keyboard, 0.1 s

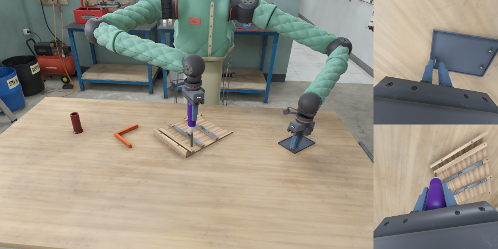R 23 563 980, -1 100 0, -41 0 91, 33. L 485 731 1007, -9 99 -4, 88 10 47, 14. Base. Camera 760, 0 53 85, 100 0 0

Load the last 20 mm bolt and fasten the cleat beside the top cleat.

R> f2 x33
